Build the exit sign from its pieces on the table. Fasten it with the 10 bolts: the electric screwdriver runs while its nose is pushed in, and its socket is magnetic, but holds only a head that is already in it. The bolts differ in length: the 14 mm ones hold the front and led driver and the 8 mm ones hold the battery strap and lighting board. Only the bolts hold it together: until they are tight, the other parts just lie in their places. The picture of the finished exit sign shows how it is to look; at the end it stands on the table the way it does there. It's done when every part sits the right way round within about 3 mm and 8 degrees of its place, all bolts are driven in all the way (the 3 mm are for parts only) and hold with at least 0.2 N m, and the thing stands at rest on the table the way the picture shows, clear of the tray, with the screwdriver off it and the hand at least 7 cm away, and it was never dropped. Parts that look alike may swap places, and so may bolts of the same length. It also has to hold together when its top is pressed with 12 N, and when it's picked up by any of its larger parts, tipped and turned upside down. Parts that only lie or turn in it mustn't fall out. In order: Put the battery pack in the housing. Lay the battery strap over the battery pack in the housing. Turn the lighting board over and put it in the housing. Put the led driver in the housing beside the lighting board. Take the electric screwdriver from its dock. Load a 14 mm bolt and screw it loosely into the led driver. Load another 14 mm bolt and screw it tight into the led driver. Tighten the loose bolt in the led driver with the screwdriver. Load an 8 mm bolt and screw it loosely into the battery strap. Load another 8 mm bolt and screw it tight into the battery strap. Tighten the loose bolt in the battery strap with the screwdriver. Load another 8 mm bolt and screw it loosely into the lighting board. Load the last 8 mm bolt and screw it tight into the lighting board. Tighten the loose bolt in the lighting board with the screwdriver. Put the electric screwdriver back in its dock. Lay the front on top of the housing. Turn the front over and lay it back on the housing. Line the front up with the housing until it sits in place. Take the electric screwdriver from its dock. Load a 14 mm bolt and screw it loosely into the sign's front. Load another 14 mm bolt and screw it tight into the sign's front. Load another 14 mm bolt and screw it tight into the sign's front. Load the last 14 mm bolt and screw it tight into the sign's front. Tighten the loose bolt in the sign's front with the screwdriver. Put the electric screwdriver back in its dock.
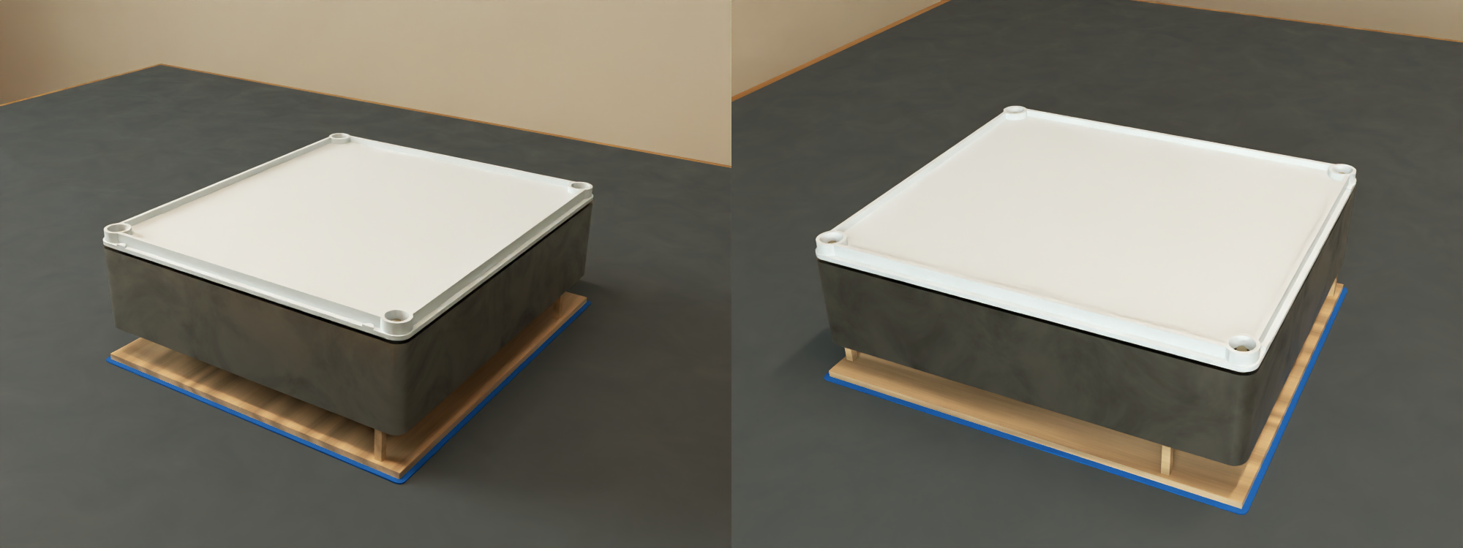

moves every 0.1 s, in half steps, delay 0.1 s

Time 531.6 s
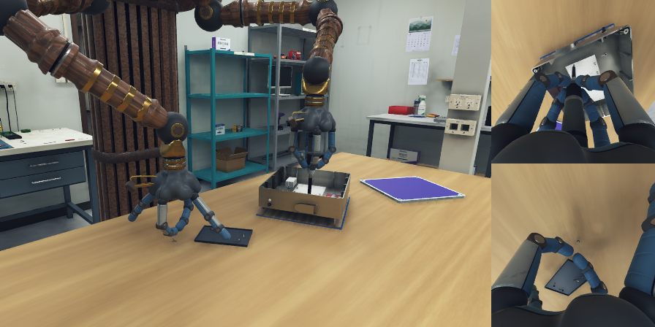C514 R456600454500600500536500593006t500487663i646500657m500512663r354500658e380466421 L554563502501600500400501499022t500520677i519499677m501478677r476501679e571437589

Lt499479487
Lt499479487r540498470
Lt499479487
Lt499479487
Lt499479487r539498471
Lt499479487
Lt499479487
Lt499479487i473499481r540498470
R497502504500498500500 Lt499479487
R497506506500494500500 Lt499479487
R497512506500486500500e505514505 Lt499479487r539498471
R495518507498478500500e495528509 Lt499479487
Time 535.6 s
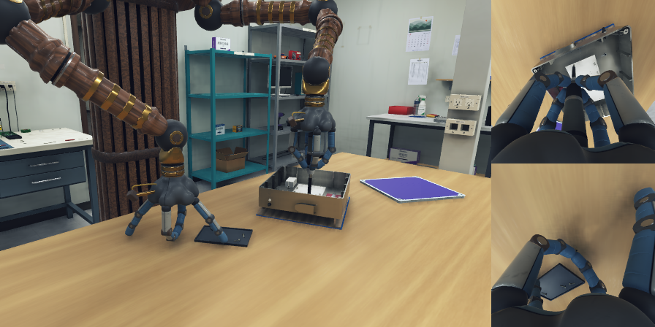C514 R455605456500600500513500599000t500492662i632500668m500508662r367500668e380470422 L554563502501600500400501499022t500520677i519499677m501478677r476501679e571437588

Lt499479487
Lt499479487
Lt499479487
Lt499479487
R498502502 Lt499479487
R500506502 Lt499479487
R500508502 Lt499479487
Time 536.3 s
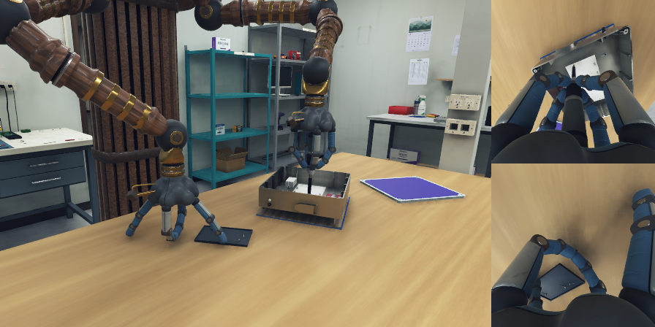C514 R455605456500600500513500599000t500492662i631500669m500508662r369500668e380470422 L554563502501600500400501499022t500520677i519499677m501478677r476501679e571437588

R500510502 Lt499479487
R500510502 Lt499479487
R500508502i500500499m500498499r501501501 Lt499479487
Rt500499500i504500497m500500499r497502498 Lt499479487
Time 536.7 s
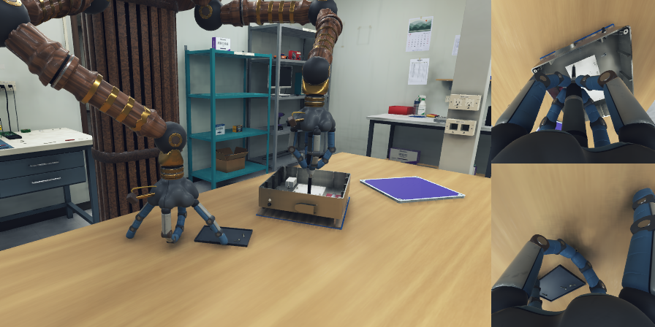C514 R455606455501600500513500599000t500492662i631500669m500508662r367498667e379471423 L554563502501600500400501499022t500520677i519499677m501478677r476501679e571437588

Rt500497500i508500495m500503500r491502494 Lt499479487
Rt500496501i510500493m500505501r491502493 Lt499479487
Ri511500491m500504501 Lt499479487
Rr491501492 Lt499479487
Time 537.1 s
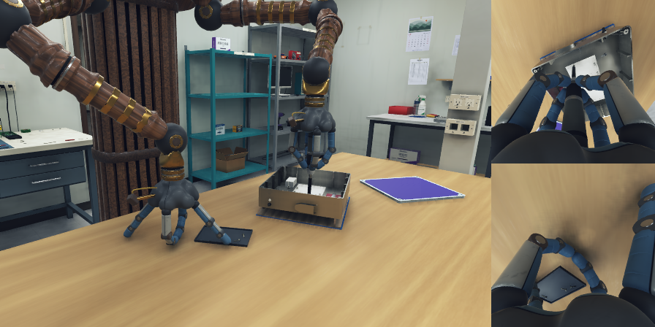C514 R455607455500600500514500599003t500489662i640500663m500511663r358499661e380472423 L554563501501600500400501499022t500520677i519499677m501478677r476501679e571437588

Rt500499500r493502494 Lt499479487
Rr493502493 Lt499479487
Rr498500498 Lt499479487
Rr501499500 Lt499479487
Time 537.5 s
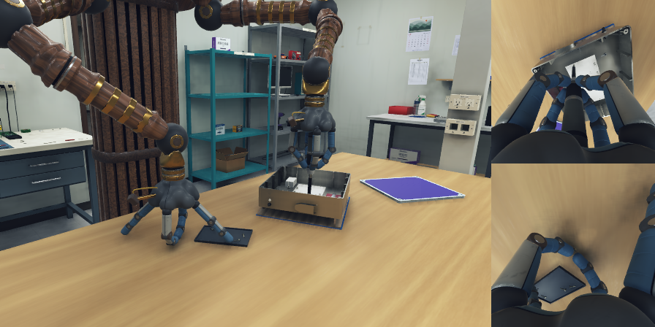C514 R455607456500600500513500599006t500487663i646500657m500513663r353501656e381472423 L554563502501600500400501499022t500520677i519499677m501478677r476501679e571437588

Rr501499501 Lt499479487
Rr501500501 Lt499479487
R500494502 Lt499479487
R500486500 Lt499479487
R503476496 Lt499479487
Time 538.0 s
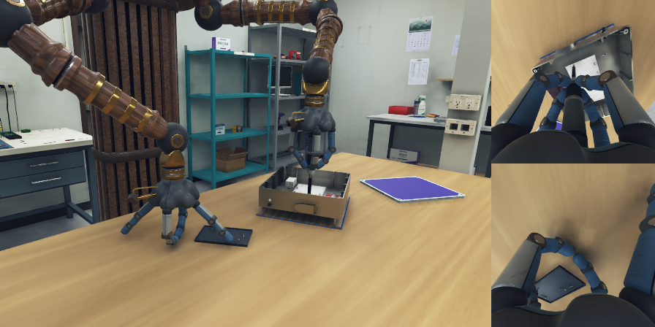C514 R455607456500600500513500599006t500487663i646500657m500513663r354500657e381471423 L554563502501600500400501499022t500520677i519499677m501478677r476501679e571437588

R505470495 Lt499479487i473499482
R505474495 Lt499479487
R503482496 Lt499479487
R500490498 Lt499479487
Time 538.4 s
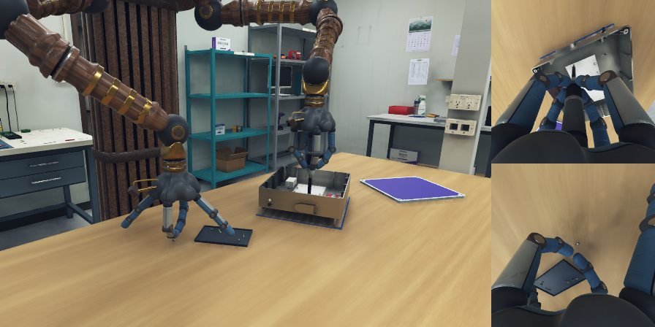C514 R457601454500600500513500599006t500487663i646500657m500513663r354500657e380468421 L554563502501600500400501499022t500520677i519499677m501478677r476501679e571437588

Lt499479487m494534476
R498498502 Lt499479487
Lt499479487r539497471
Lt499479487
R500498502 Lt499479487
Lt499479487
Lt499479487
Lt499479487
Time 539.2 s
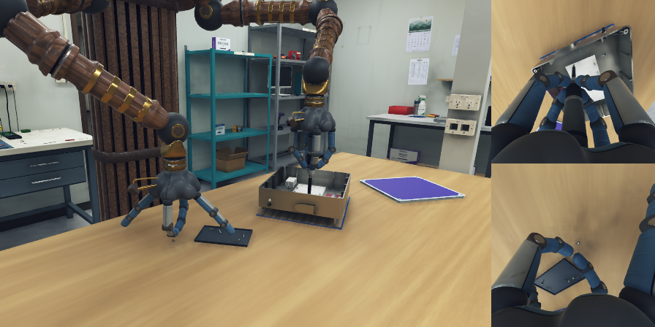C514 R457600454500600500513500599006t500487663i646500657m500513663r354500657e380467421 L554563502501600500400501499022t500520677i519499677m501478677r476500679e571437588

Lt499479487
Lt499479487
Lt499479487
Lt499479487
Lt499479487
Lt499479487
Lt499479487
Lt499479487
Lt499479487i473500482
Lt499479487
Lt499479487
Lt499479487
R498502502 Lt499479487
R497506504500502500500 Lt499479487
R495514505500504500500 Lt499479487
R493522509500504500500 Lt499479487
R493524509498504500500 Lt499479487
